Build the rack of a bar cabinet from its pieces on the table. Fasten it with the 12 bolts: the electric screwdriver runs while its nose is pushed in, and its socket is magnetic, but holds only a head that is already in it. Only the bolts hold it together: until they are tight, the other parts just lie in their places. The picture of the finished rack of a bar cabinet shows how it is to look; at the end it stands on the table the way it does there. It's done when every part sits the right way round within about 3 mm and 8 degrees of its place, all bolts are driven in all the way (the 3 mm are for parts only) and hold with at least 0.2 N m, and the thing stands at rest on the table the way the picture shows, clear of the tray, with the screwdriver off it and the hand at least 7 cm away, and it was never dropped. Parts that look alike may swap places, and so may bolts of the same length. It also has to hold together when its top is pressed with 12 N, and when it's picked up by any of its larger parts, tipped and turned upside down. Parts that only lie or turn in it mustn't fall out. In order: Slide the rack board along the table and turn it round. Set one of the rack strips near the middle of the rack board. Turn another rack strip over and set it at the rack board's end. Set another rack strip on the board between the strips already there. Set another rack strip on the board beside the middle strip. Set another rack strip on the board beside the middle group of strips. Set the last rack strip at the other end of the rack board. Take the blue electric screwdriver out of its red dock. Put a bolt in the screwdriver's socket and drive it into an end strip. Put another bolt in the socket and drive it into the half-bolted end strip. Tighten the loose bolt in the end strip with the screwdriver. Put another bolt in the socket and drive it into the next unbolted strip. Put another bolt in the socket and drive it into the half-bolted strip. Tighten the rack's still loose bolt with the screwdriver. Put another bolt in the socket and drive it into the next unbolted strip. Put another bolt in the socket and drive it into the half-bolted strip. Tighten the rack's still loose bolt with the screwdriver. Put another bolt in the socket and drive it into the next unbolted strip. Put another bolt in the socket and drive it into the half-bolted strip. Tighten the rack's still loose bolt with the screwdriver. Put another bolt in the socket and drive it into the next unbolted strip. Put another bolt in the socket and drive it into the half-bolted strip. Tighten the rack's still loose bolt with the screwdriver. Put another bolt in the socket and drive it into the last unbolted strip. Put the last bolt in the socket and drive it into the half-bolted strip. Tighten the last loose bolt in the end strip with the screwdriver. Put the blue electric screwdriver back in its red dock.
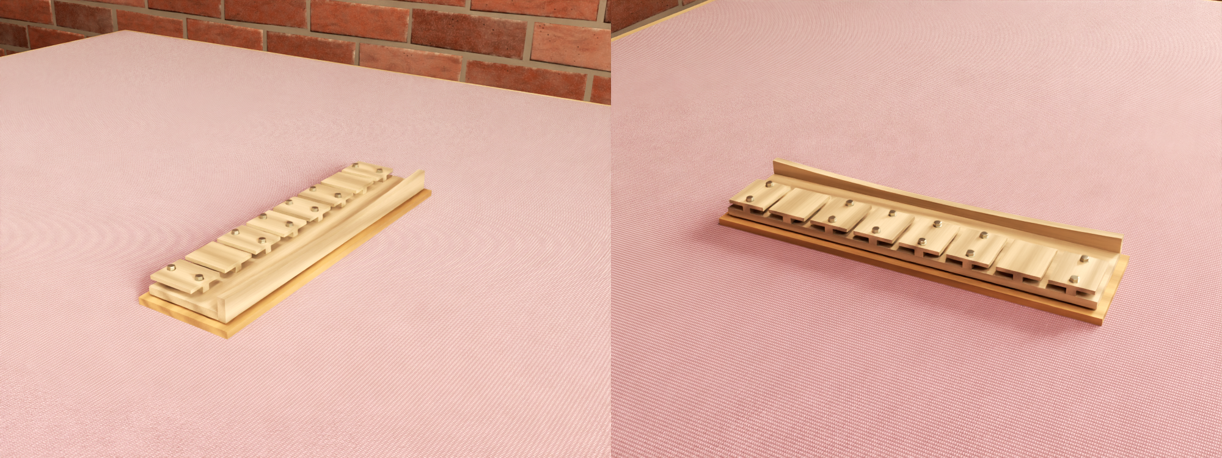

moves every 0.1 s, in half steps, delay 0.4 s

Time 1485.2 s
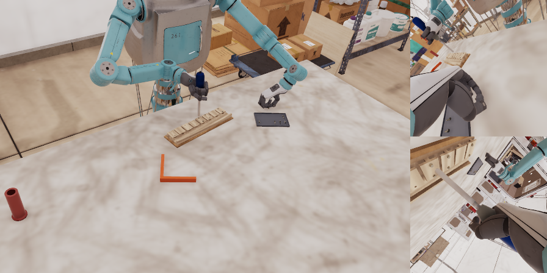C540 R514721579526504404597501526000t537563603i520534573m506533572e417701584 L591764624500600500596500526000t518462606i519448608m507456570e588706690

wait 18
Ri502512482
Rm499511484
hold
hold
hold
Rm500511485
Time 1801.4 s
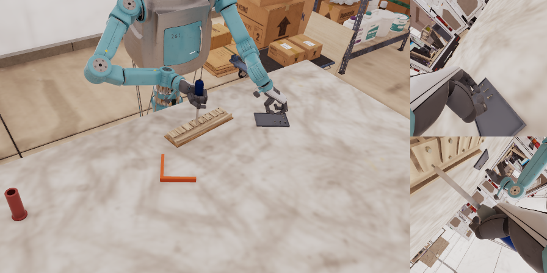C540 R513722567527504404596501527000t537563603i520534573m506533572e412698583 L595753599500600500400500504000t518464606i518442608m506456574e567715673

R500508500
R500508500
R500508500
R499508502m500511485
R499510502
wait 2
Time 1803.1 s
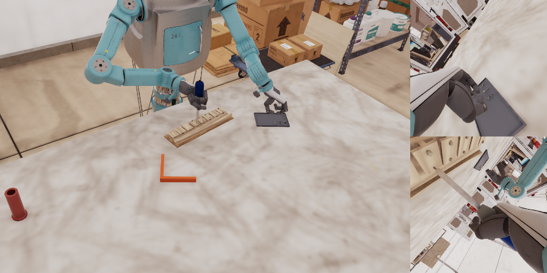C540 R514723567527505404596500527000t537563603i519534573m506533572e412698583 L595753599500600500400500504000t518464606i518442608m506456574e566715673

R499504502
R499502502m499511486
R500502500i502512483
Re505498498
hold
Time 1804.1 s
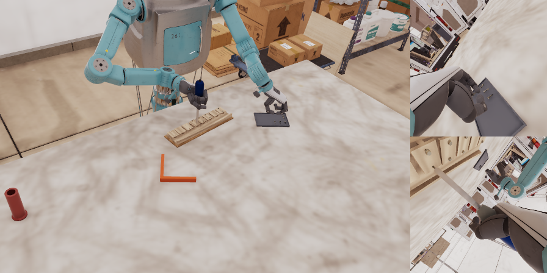C540 R514723567527505404596500527000t537563603i519534573m505533572e412698583 L595753599500600500400500504000t518464606i518442608m506456574e567715673

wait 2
R498500499
R498498499
R498498499
R500498500
R499496502m500511485
hold
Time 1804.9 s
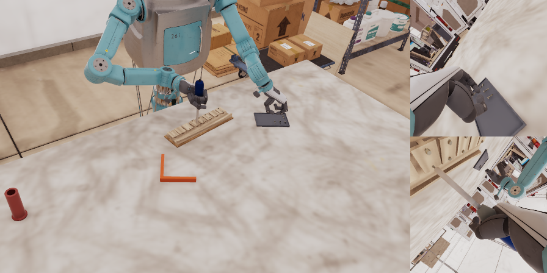C540 R513723567527505404596500527000t537563603i519534573m506533572e412697583 L595753599500600500400500504000t518464606i518442608m506456574e566715673

R500496500
hold
hold
hold
hold
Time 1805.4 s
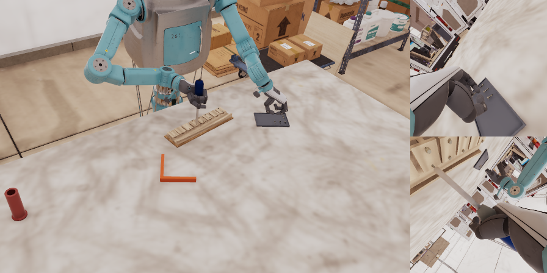C540 R513722567527504404596501527000t537563603i519534573m506533572e412697583 L595753599500600500400500504000t518464606i518442608m506456574e566715673

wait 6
Rm499511485
hold
hold
hold
hold
Rm500511485
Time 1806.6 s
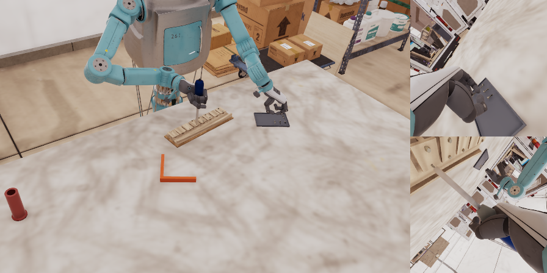C540 R513722567527504404596501527000t537563603i519534573m505533572e412697583 L595753599500600500400500504000t518464606i518442608m506456574e566715673

hold
hold
hold
hold
hold
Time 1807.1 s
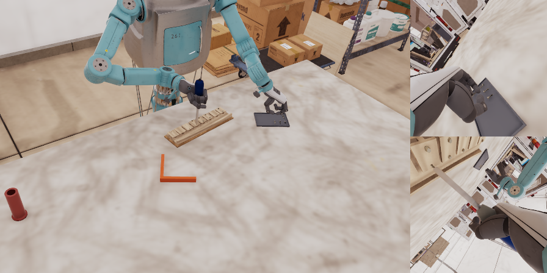C540 R513722567527504404596501527000t537563603i519534573m505533572e412697583 L595753599500600500400500504000t518464606i518442608m506456574e566715673

hold
Rm501511485
hold
hold
hold
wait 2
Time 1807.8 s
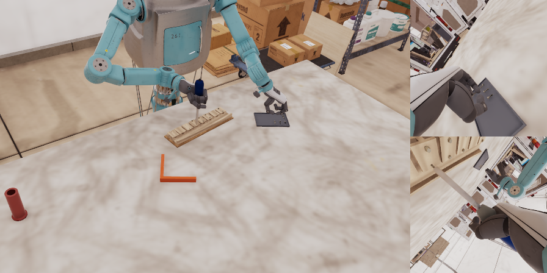C540 R513722567527504404596501527000t537563603i519534573m506533572e412697583 L595753599500600500400500504000t518464606i518442608m506456574e566715673

hold
Rm500511484
hold
hold
Ri503512483
hold
hold
Rm499511485
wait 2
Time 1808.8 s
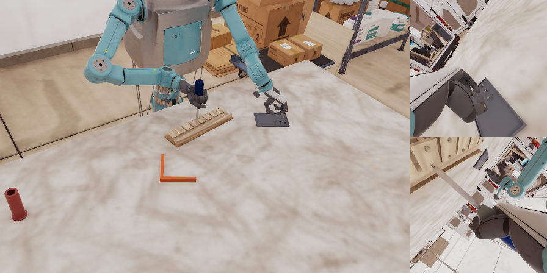C540 R513722567527504404596501527000t537563603i519534573m506533572e412697583 L595753599500600500400500504000t518464606i518442608m506456574e566715673

hold
hold
hold
Ri502512483
hold
Rm500511485
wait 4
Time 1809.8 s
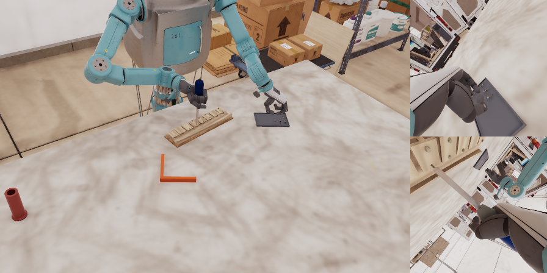C540 R513722567527504404596501527000t537563603i520534573m505533572e412697583 L595753599500600500400500504000t518464606i518442608m506456574e566715673

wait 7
Rm501511485
hold
hold
hold
Rm500511485
hold
hold
hold
hold
hold
hold
Rm499511485
hold
hold
hold
hold
Rm500511485
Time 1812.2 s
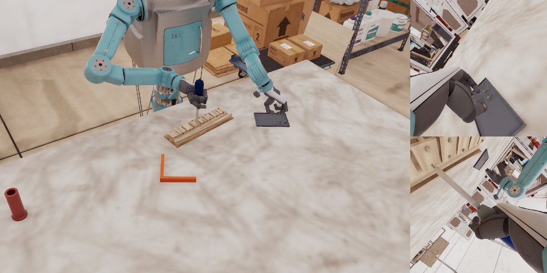C540 R513722567527504404596501527000t537563603i520534573m505533572e412697583 L595753599500600500400500504000t518464606i518442608m506456574e566715673

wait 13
Ri502512483
hold
Rm501511485
R498500499
hold
Rm500511485
R500500500
R500502500
R500502500
R500502500
hold
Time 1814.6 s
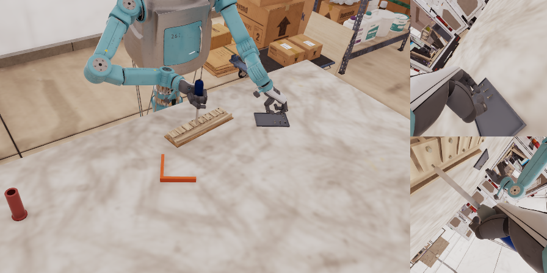C540 R513722567527504404596501527000t537563603i519534573m506533572e412697583 L595753599500600500400500504000t518464606i518442608m506456574e566715673

R499504502
hold
R499506502m500511485
R500506500
R500508500
hold
R499508502
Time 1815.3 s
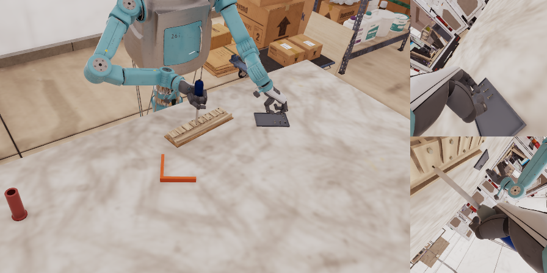C540 R513723567527504404596501527000t537563603i519534573m506533572e412697583 L595753599500600500400500504000t518464606i518442608m506456574e566715673

R499508502
hold
R499508502
hold
hold
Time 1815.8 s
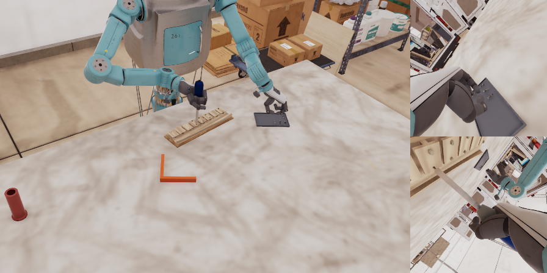C540 R513723567527505404596501527000t537563603i519534573m505533572e412698583 L595753599500600500400500504000t518464606i518442608m506456574e566715673

hold
hold
hold
hold
hold
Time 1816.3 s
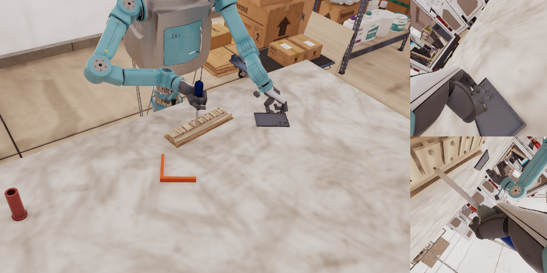C540 R513723567527505404596501527000t537563603i519534573m505533572e412698583 L595753599500600500400500504000t518464606i518442608m506456574e566715673

hold
R500502500
R500500500
R500500500
R500500500
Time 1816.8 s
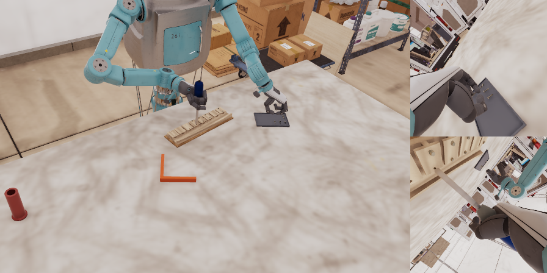C540 R513724567527505404596501527000t537563603i519534573m505533572e412698583 L595753599500600500400500504000t518464606i518442608m506456574e566715673

hold
hold
hold
hold
hold
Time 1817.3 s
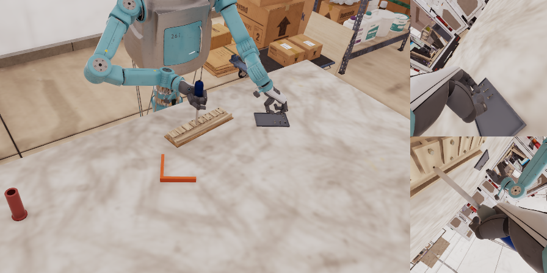C540 R513723566527505404596501527000t537563603i519534573m506533572e412698583 L595753599500600500400500504000t518464606i518442608m506456574e566715673

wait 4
R500502500
R500504500
R499506502
R499506502
hold
R500506500
hold
R502506501
R499508502
R499508502
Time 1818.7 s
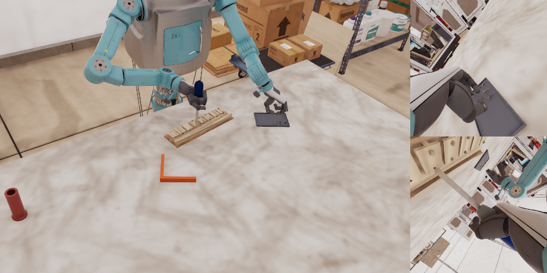C540 R513724566527505404596501527000t537563603i519534573m506533572e412698583 L595753599500600500400500504000t518464606i518442608m506456574e566715673

hold
hold
hold
hold
R501506503
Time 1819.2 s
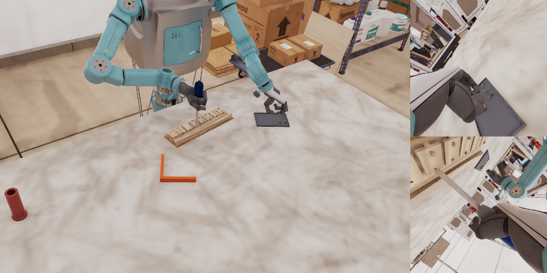C540 R513724566527505404596501527000t537563603i519534573m505533572e412698583 L595753599500600500400500504000t518464606i518442608m506456574e566715673

hold
R499508502
hold
hold
Rm500511486
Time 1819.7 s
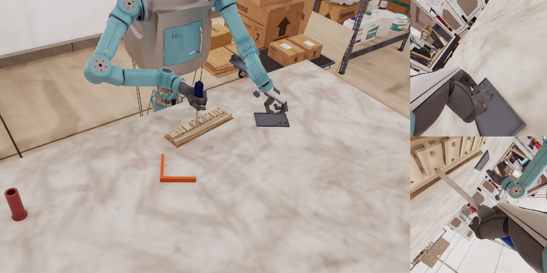C540 R513724566527505404596501527000t537563603i519534573m505533572e412698583 L595753599500600500400500504000t518464606i518442608m506456574e566715673

R502508501
hold
R499508502
Ri503512483
R499508502
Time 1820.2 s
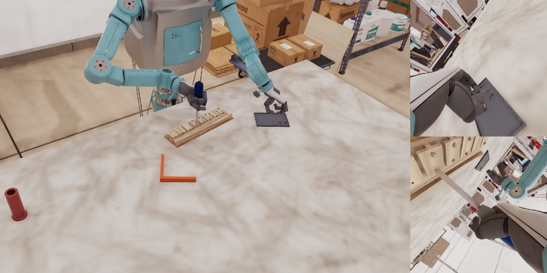C540 R513724567527505404596501527000t537563603i519534573m505533572e412698584 L595753599500600500400500504000t518464606i518442608m506456574e566715673

hold
hold
Rm500511485
hold
hold
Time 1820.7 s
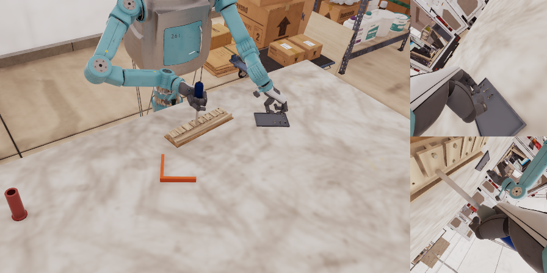C540 R513725566527505404596501527000t537563603i520534573m505533572e412698584 L595753599500600500400500504000t518464606i518442608m506456574e566715673

hold
hold
hold
hold
hold
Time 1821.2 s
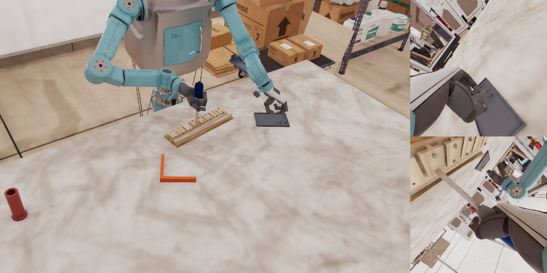C540 R513725566527505404596501527000t537563603i520534573m505533572e412698584 L595753599500600500400500504000t518464606i518442608m506456574e566715673

hold
Ri502512482
hold
hold
hold
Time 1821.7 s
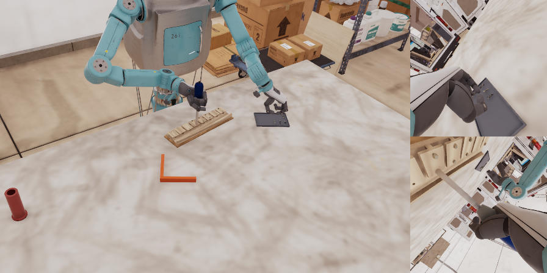C540 R513725567527505404596501527000t537563603i520534573m505533572e412698584 L595753599500600500400500504000t518464606i518442608m506456574e566715673

Rm501511485
Ri503512482
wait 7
Rm500511484
hold
R499504502
R501500503499500502500
R505500503497500505500
R511500504495500509500i502512482
R516500504495500513500
R519500506495500518500
R526502507494500524500e541492488
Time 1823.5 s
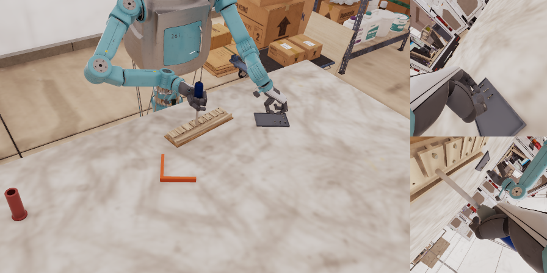C540 R513725567527505404596501527000t537563603i520534573m506533572e412698584 L595753599500600500400500504000t518464606i518442608m506456574e566715673

R532506509492500527500
R534508509491500529500
R534508509492500530500
R534508509493500528500
R530510508492500527500
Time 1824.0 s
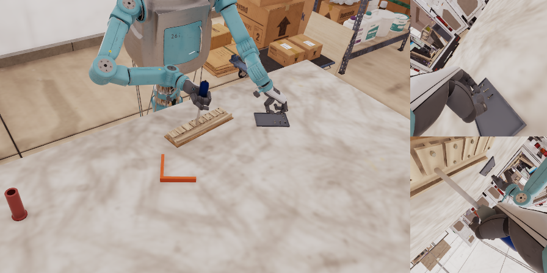C540 R518724568526505404595516527000t537563603i519534573m506533572e418697582 L595753599500600500400500504000t518464606i518442608m506456574e566715673

R526508507492500523500
R519504506494500519500
R512498502498500512500
R504492500501500503500
R493486496502500492500
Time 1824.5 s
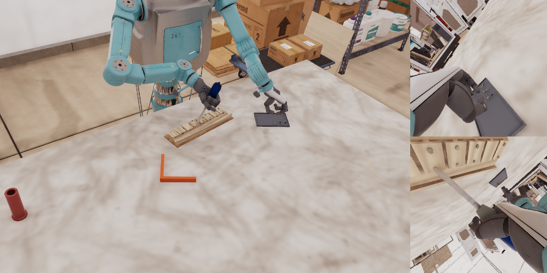C540 R526726570525504403588542524000t537563603i519534573m506533572e432696580 L595753599500600500400500504000t518464606i518442608m506456574e566714673

R484482496504498484500e472492496
R476482494508498477500
R470480492508500473500
R464482491510500469500
R461486492509500466500
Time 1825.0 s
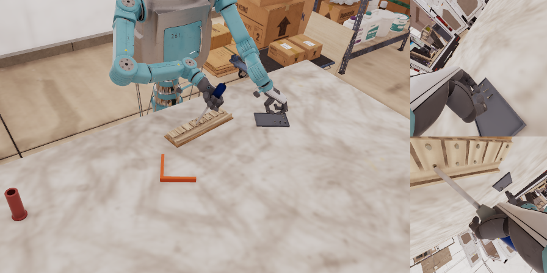C540 R529726571524503403585548523000t537563603i519534573m506533572e436695579 L595753599500600500400500504000t518464606i518442608m506456574e566714673

R461490492509500468500m499511485
R463492493509500471500
R464494498507500474500
R465494510504500480500m500511485e462502511
R465494517502500485500
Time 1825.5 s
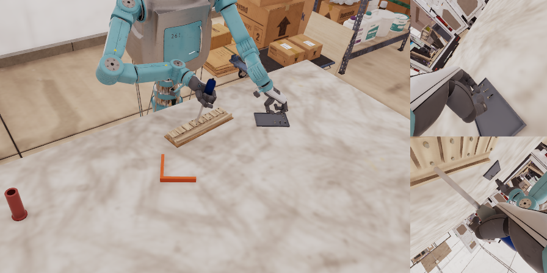C540 R520722569526504403594524526000t537563603i519534573m506533572e422696580 L595753599500600500400500504000t518464606i518442608m506456574e566714673

R470496520501500489500
R479498518
R489502512
R494504506500502500500
R497504501
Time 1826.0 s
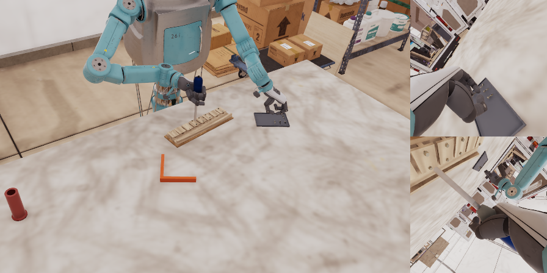C540 R511720570527503404596502527000t537563603i519534573m505533572e410697584 L595753599500600500400500504000t518464606i518442608m506456574e566715673

hold
R500500500
hold
hold
hold
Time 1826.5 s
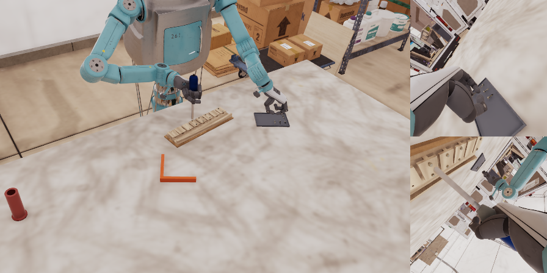C540 R508721573526502403597499526000t537563603i519534573m505533572e408698585 L595753599500600500400500504000t518464606i518442608m506456574e567715673

hold
Rm501511485
hold
hold
hold
Rm500511485
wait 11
Rm499511485
hold
hold
hold
hold
hold
Rm500511485
hold
hold
hold
hold
hold
Rm501511486
hold
hold
hold
Rm500511485
hold
hold
hold
hold
hold
hold
hold
hold
hold
hold
Rm499511485
hold
hold
Ri503512482m500511485
hold
hold
hold
hold
hold
hold
hold
Ri502512482
hold
hold
hold
hold
hold
hold
hold
Rm501511485
hold
hold
hold
Rm500511485
hold
hold
hold
hold
hold
hold
hold
hold
Rm499511485
hold
hold
hold
hold
hold
hold
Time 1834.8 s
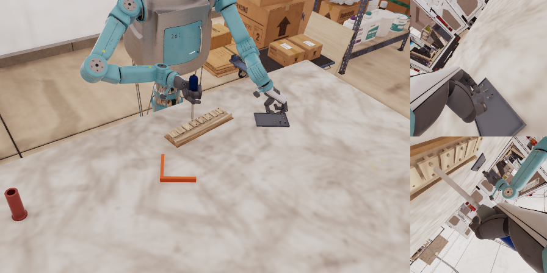C540 R508721572526502403597499526000t537563603i519534573m505533572e408698585 L595753599500600500400500504000t518464606i518442608m506456574e566715673

Rm500511484
hold
hold
hold
hold
hold
Rm501511485
hold
hold
hold
Rm500511485
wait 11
Rm499511485
hold
hold
Rm500511485
hold
hold
hold
hold
hold
hold
hold
hold
hold
Ri502512483
hold
hold
hold
Rm501511485
hold
hold
hold
hold
hold
hold
hold
Rm500511486
hold
R500502500
R500504500
R500504500
R500504500
R499504502
Rm499511485
R499502502
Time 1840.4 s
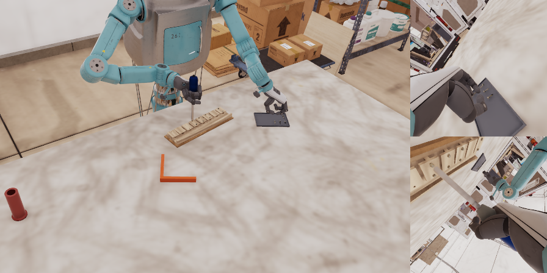C540 R508721572526502403597499526000t537563603i519534573m506533572e408699585 L595753599500600500400500504000t518464606i518442608m506456574e566715673

R500504500
R500504500m500511485
R500504500i503512483
R500506500
hold
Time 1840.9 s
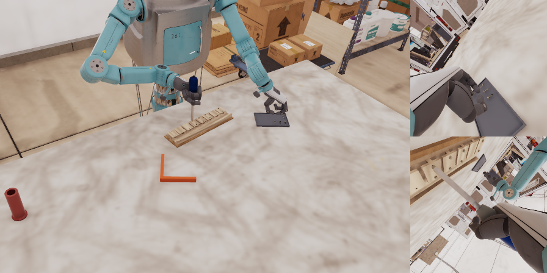C540 R508722573526502403597499526000t537563603i519534573m505533572e408699585 L595753599500600500400500504000t518464606i518442608m506456574e566715673

R500508500
R500508500
R499508502
R499508502
hold
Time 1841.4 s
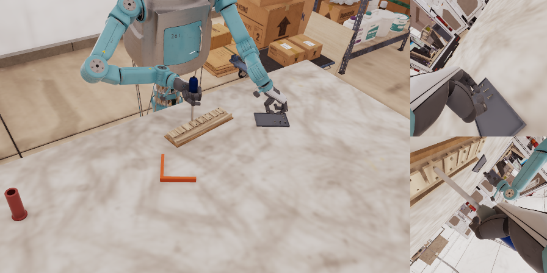C540 R508723572526503403597499526000t537563603i520534573m505533572e408699586 L595753599500600500400500504000t518464606i518442608m506456574e566715673

R500506500m501511485
hold
R500506500
hold
R500506500
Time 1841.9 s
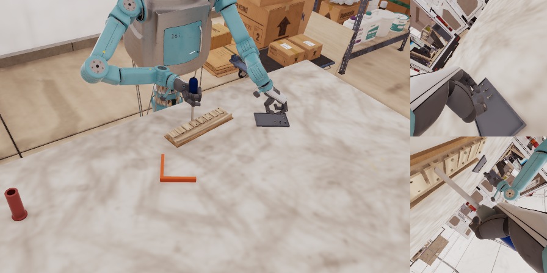C540 R508724572526503404597499526000t537563603i520534573m505533572e408700586 L595753599500600500400500504000t518464606i518442608m506456574e566715673

R499508502
Rm500511485
hold
hold
R500508500
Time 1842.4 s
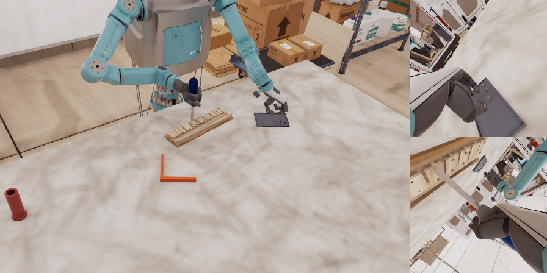C540 R508724572526503404597499526000t537563603i520534573m506533572e408700586 L595753599500600500400500504000t518464606i518442608m506456574e566715673

hold
Ri502512482
hold
R499508502
hold
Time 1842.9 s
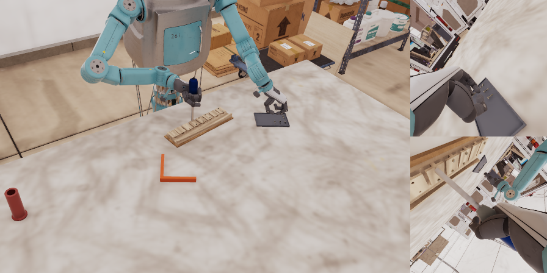C540 R508724572526503404597499526000t537563603i520534573m506533572e408700586 L595753599500600500400500504000t518464606i518442608m506456574e566715673

hold
hold
hold
hold
hold
